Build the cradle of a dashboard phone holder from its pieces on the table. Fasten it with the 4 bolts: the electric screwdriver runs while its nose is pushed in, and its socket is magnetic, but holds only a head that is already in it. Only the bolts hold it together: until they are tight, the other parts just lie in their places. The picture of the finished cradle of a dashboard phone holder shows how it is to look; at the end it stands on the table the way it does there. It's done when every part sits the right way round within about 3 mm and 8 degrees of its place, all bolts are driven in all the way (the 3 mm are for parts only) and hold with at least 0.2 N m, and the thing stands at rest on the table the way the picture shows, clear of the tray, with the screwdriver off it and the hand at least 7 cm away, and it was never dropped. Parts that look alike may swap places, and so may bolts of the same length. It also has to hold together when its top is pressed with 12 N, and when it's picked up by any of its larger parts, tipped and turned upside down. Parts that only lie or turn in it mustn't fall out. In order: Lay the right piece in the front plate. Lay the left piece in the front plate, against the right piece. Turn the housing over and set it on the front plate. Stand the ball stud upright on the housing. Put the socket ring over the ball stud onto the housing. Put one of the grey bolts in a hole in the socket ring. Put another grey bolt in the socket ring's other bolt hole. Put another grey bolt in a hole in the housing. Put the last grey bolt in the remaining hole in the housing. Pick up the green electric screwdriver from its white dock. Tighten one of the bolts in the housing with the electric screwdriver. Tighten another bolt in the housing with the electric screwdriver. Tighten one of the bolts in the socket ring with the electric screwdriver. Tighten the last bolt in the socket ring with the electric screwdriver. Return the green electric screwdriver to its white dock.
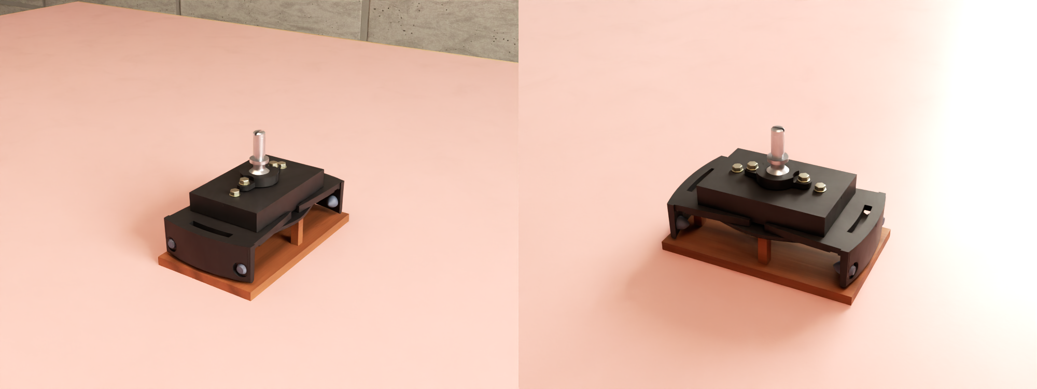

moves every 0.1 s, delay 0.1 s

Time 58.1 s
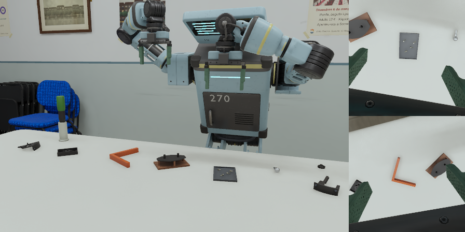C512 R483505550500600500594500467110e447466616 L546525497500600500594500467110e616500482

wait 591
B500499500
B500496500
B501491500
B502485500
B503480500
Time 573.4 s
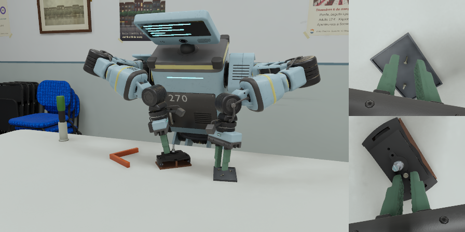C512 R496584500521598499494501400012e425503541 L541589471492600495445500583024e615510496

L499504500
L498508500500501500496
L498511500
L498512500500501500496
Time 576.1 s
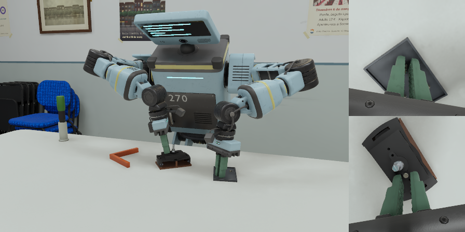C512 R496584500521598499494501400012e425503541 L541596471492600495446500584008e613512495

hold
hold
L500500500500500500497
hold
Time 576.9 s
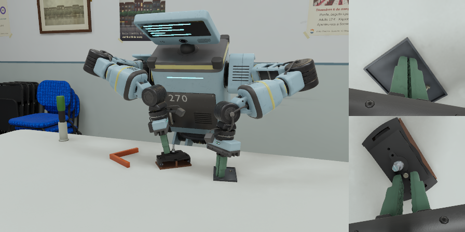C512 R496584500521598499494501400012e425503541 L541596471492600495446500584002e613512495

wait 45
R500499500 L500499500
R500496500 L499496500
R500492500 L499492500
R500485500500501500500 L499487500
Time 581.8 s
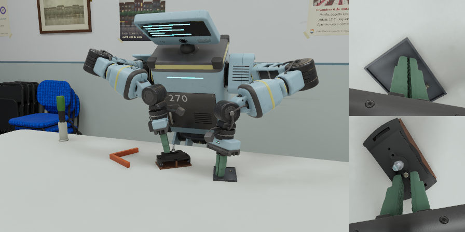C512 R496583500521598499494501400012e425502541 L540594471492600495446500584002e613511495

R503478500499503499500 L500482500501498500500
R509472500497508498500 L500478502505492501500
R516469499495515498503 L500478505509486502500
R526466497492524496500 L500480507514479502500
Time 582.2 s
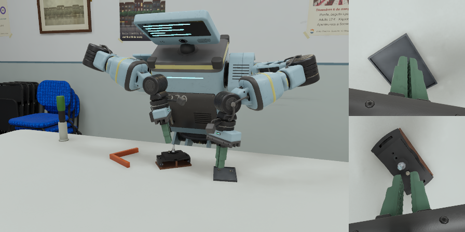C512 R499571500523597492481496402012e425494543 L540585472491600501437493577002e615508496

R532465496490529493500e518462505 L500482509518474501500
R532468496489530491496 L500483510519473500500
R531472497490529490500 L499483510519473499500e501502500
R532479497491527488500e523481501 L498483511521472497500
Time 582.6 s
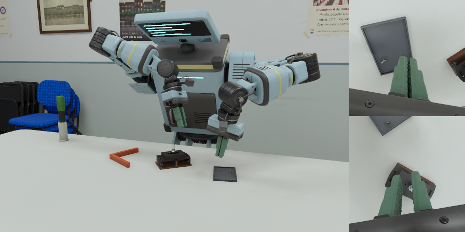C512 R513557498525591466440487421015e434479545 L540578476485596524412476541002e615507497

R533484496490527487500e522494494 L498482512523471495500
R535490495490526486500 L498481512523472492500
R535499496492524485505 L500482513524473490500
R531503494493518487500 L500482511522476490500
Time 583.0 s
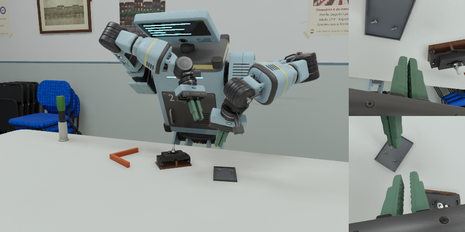C512 R528553496525579444413493451009e446479542 L540569482480585549402482491002e614506496

R526507491494513490500 L500485509520479490500
R518510489497508494500 L499489506515485492500
R510512488499504497500e513511494 L500493504510491495500
R504510490 L500497502505496497500
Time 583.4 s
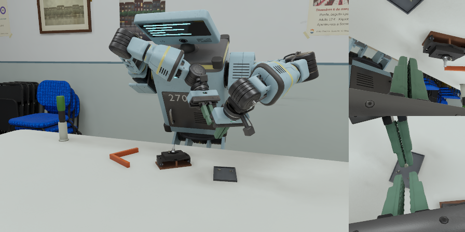C512 R537557492525574437407500464009e454485537 L540564485476574562406499465002e613506496

R503507494 L500499501
L500499500500500500500
hold
L500501500
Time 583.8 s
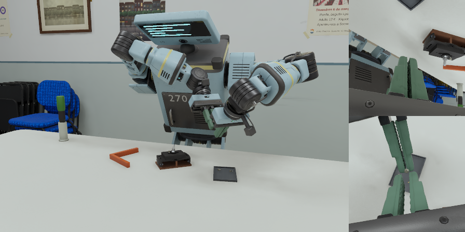C512 R538559490525573437407500464009e455486537 L540564485476574563407500464002e613506496

hold
hold
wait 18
R500502499
R501504497
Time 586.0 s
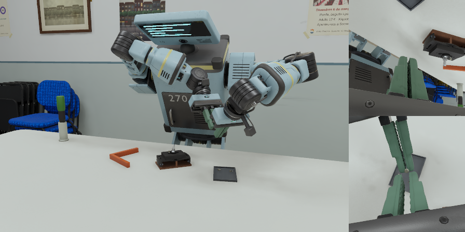C512 R538559490525573437407500464009e455486537 L540564485476574563407500464002e613506496

R501505496
R501505497
R501504497
R501503496
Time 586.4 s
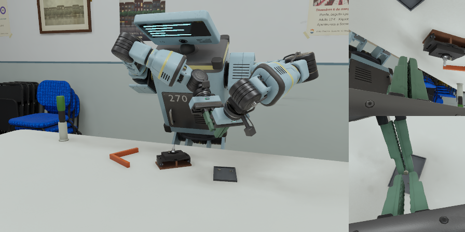C512 R538561489525573437407500464009e456488536 L540564485476574563407500464002e613506496

R501502497499500500500
R500502498
R500502498
R501502498
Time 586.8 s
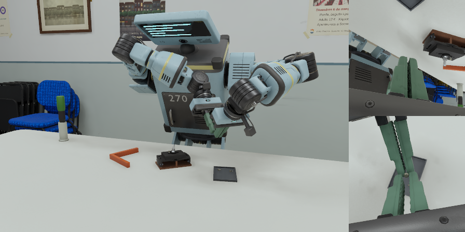C512 R538562487525573436407500464009e456489535 L540564485476574563407500464002e613506496

R502503499
R501503498
R500500500
hold
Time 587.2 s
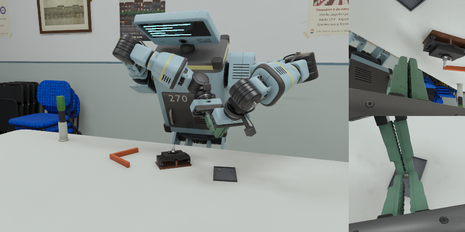C512 R539562487525573436407500464009e457490535 L540564485476574563407500464002e613506496

hold
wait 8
R500500500500500500497
hold
hold
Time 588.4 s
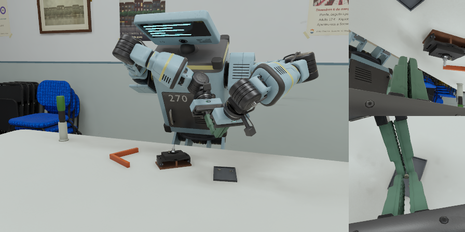C512 R539562487525573436407500464007e457490535 L540564485476574563407500464002e613506496

hold
hold
R500501500500500500497
hold
hold
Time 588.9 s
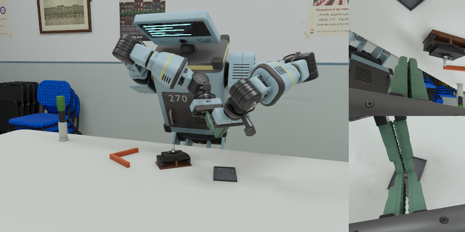C512 R539562487525573436407500464006e457490535 L540564485476574563407500464002e613506496

hold
R500500500
L500500500500500500515
L500500500500500500510
hold
R500500500
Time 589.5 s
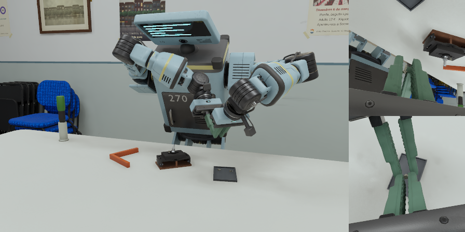C512 R539562487525573436407500464006e457490535 L540564485476574563407500464012e613506496

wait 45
L500499499
R499499502 L501496497
R498496503501501499500 L503492494
R497492504502502499500 L504488491500499498500
R495486506504506498500 L504488489499496495500
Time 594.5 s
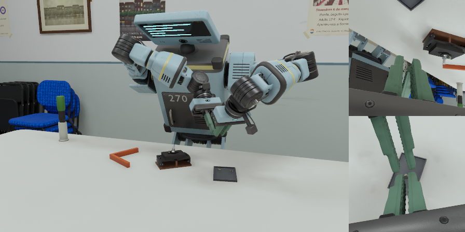C512 R538561488524574437406501465006e455489536 L541561482476574563407501464012e612505496

R492478508508512495500 L505492490498491489500
R489473509513519492500e492486507 L506499493497486483512
R485472508516525490500 L504508498496481477500
R480474509518530490500 L503515502494477474500
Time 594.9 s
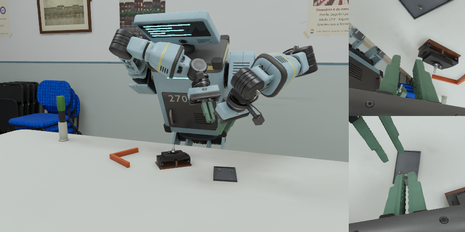C512 R533550492517582445401516494006e452483538 L543560480484582555419521445024e611499496

R472479509518534491500 L502518503492474473500
R467487511517535492500e486492506 L502519504491473475500e496490501
R466498512516536494500 L502519504489472478500
R468511512515537496500 L502519504488470480500e497491501
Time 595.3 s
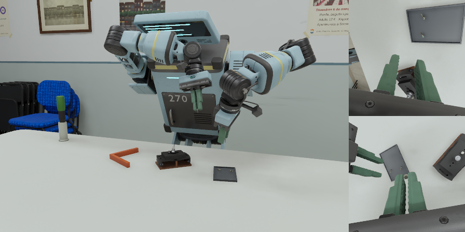C512 R520544497503593463416523549006e445480541 L544569481497592539460534415024e609494497

R472524511514538497500 L501519505487468482500e498498500
R477532508512539499500 L500520506486467484500e501505499
R483539506511539501500 L500521506485466487500
R489540505510537503500 L499519505485467491500e498500499
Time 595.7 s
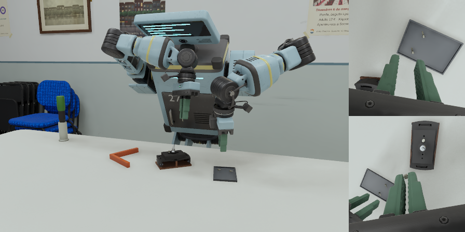C512 R509557501489598483460511591006e446485538 L544577484506598519513518402024e608493497

R491541504508533504500 L499520504487470494500e500509497
R493538502506528504500 L499520502490475497500e502516496
R496533501504520503500 L499520501494484498500e501517496
R499528501502512502500 L500517500497491499500
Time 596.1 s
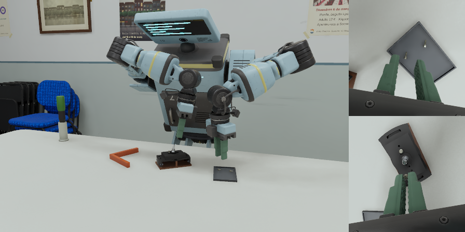C512 R506574502480598500501500600006e452494534 L544586485508600506548501412024e608499495

R499522501 L500511500
R500514500500501501500 L500506501
R500509500 L500503501
R500504500
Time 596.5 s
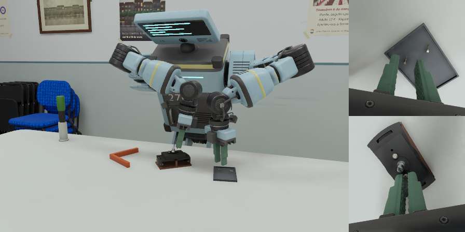C512 R506581502479598502506499600006e454498533 L544590485508600505551500414024e607501495

hold
hold
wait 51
R500501500
R500503500
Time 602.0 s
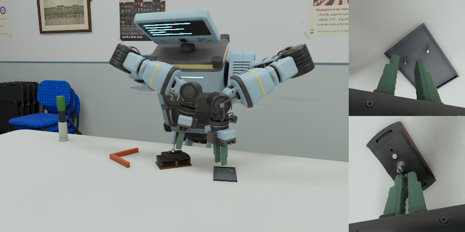C512 R506581502479598502505499600006e453499533 L544590485508600505551500414024e607500495

R501504501
hold
R500501500
hold
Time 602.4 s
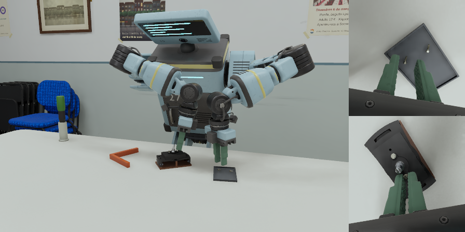C512 R506582503479598502505499600006e454499533 L544590485508600505551500414024e607500495

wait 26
R500500501501500500500
R500500501502500500500
hold
R501501500
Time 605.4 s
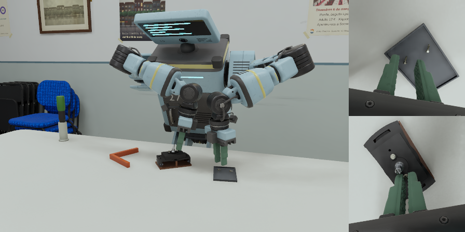C512 R506582503479598503505498600006e454500533 L544590485508600505551500414024e607500495

R501502500
R500502500
R499502500
R500503501
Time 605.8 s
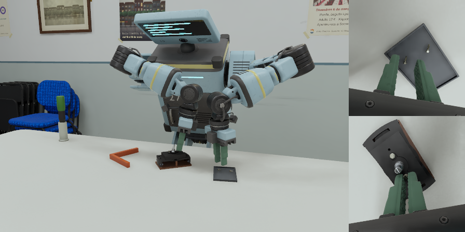C512 R507583503479598503505498600006e454500533 L544590485508600505551500414024e607500495

R500500500
hold
hold
hold
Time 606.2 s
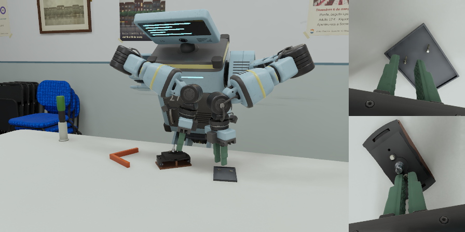C512 R507583503479598503505498600006e454500533 L544590485508600505551500414024e607500495

hold
hold
hold
hold
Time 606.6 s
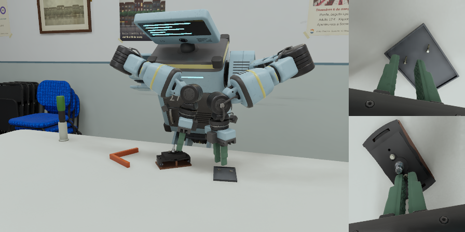C512 R507583503479598503505498600006e454500533 L544590485508600505551500414024e607500495

hold
hold
hold
hold
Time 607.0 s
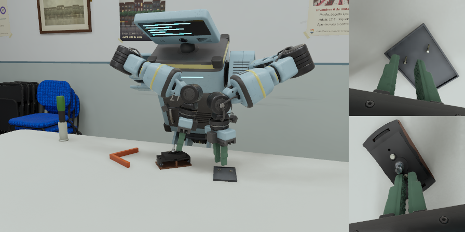C512 R507583503479598503505498600006e454500533 L544590485508600505551500414024e607500495

hold
hold
hold
hold
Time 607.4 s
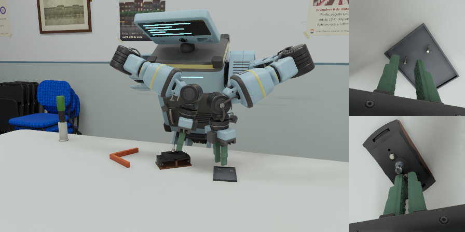C512 R507583503479598503505498600006e454500533 L544590485508600505551500414024e607500495

hold
hold
hold
hold
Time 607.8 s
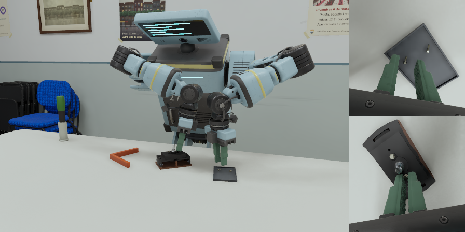C512 R507583503479598503505498600006e454500533 L544590485508600505551500414024e607500495

hold
hold
hold
hold
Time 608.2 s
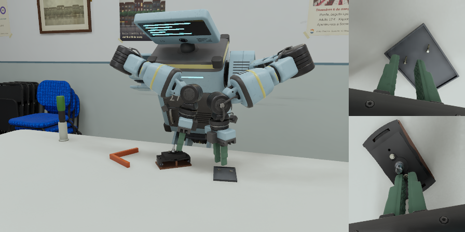C512 R507583503479598503505498600006e454500533 L544590485508600505551500414024e607500495

hold
hold
hold
hold
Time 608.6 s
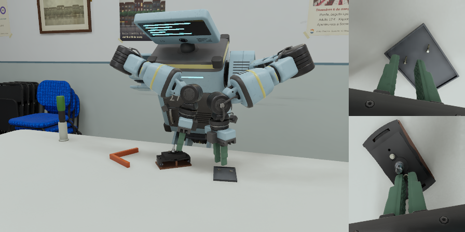C512 R507583503479598503505498600006e454500533 L544590485508600505551500414024e607500495

hold
hold
hold
hold
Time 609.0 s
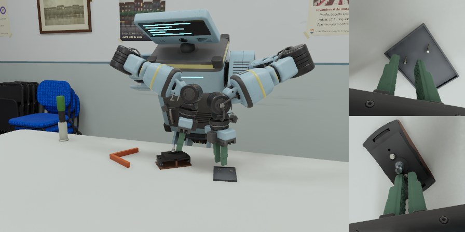C512 R507583503479598503505498600006e454500533 L544590485508600505551500414024e607500495

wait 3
R500501500
hold
R499502501
R499502501
R500502500
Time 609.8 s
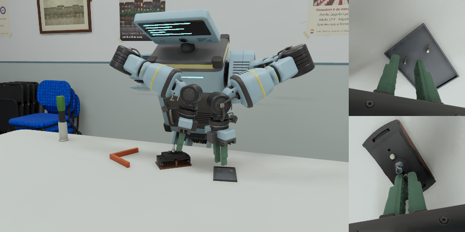C512 R506584503479598503505498600006e454500533 L544590485508600505551500414024e607500495

R501502500
R501502500
R501502500
hold
